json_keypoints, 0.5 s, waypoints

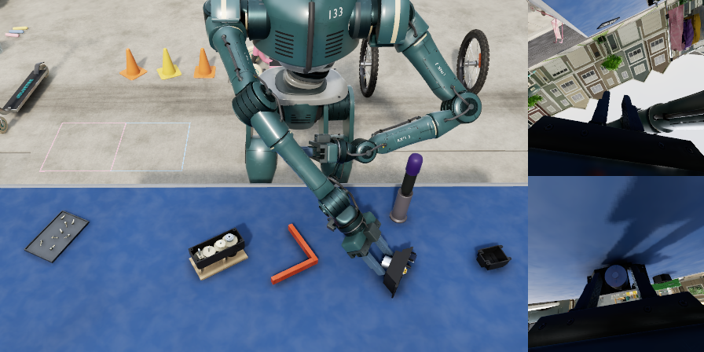R 559 182 27, 35 63 -69, -87 48 0, 51. L 325 -58 187, 14 -98 11, 79 18 58, 22. Base. Camera 1232 -108 1035, -69 -1 -72, 0 100 -1
{"right": {"points": [516.6, 106.4, 110.3, 589.6, 165.2, 27.4, 527.5, 199.7, 27.5]}, "left": {"points": [308.8, 60.2, 173.8, 341.8, -54.2, 199.5, 308.3, -61.6, 175.0]}, "base": [0.0, 0.0, 0.000]}

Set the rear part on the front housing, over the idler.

{"right": {"points": [517.4, 106.9, 111.0, 586.5, 167.7, 27.7, 531.4, 198.2, 28.1]}, "left": {"points": [308.1, 60.5, 173.9, 341.1, -53.9, 199.7, 307.6, -61.3, 175.1]}, "base": [0.0, 0.1, 0.000]}
